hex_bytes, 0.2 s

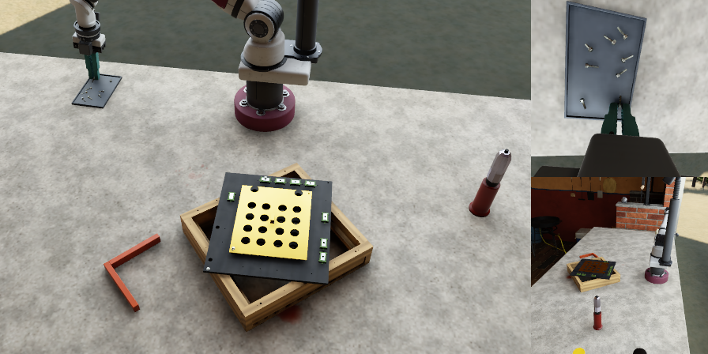R -514 949 1298, -12 99 1, -98 -12 13, 6. Camera 966, 0 73 68, 100 0 0

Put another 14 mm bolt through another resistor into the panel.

81B80C783800800800FFF
